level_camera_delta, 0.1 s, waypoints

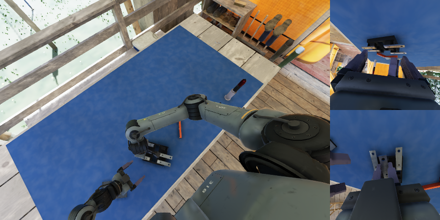R -125 812 58, -4 100 -4, 20 4 98, 19. L -157 794 -48, 54 67 51, -69 0 73, 94. Base. Head -43 69. Camera 903, 0 93 36, 100 0 0

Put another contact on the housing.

R499519505501501499489 L500500500501501501500 B501500500
